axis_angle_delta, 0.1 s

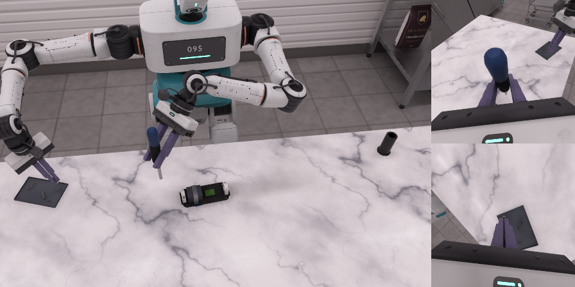R 374 -508 818, 0 18 -98, 61 -78 -14, 2. L 470 -169 969, 43 -56 -71, -79 -61 0, 31. Base. Camera 1164 -100 1821, -65 11 -76, 16 99 0

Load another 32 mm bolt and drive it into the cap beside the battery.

right position: 1.2 4.4 0.3; rotation: 0.82 -0.17 0.55 13.7; gripper: 0.0
left position: -0.7 -1.1 0.4; rotation: -0.23 -0.01 0.97 1.2; gripper: 0.0
base: 0.0 0.0 0.0
